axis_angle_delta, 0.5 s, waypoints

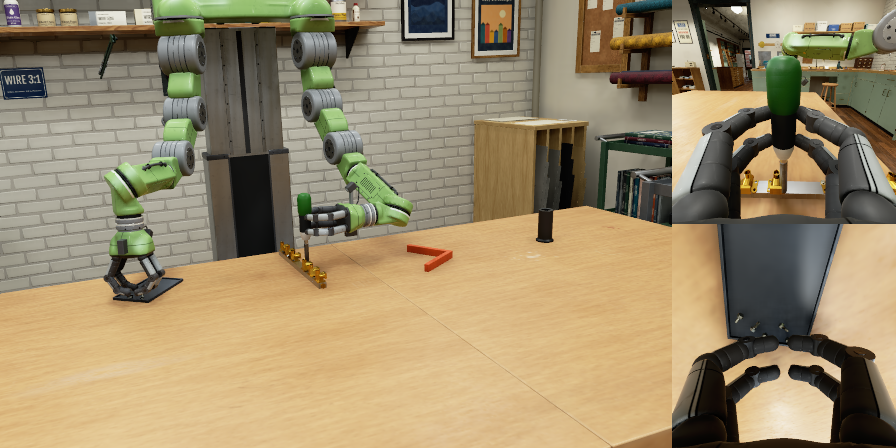R 525 -411 780, 8 -4 -100, 47 88 0, 8, tips 18 -12 131, 18 12 131, -18 12 131, -18 -12 131. L 517 5 890, 5 -100 2, -100 -5 -2, 21, tips 19 18 145, 18 -19 145, -18 -19 145, -18 19 146. Base. Camera 1858 -417 1242, -91 34 -25, 36 93 -5

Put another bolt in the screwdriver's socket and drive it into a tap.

right position: 0.0 0.0 0.0; gripper: 0.8; thumb: 0.0 0.0 0.0; index: 0.0 0.0 0.0; middle: 0.0 0.0 0.0; ring: 0.0 0.0 0.0
left position: -1.8 0.0 0.2; rotation: 0.08 -1.00 0.00 7.8; gripper: 0.7; thumb: 0.0 -3.1 -1.8; index: -0.2 4.3 -2.6; middle: -0.2 4.3 -2.6; ring: -0.2 -4.5 -3.0
base: 0.0 0.0 0.0
